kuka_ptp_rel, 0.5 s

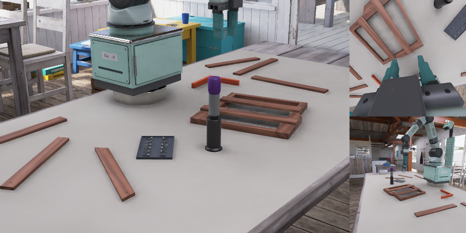R joints -5 17 -3 122 2 41 8, 382 -15 278, 0 1 -100, -13 -99 -1, 46. Camera 1287 -1265 583, -62 70 -34, 75 66 -1

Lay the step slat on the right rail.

PTP_REL {A1 12.92, A2 6.27, A3 -2.77, A4 3.43, A5 2.89, A6 -9.59, A7 -12.32}
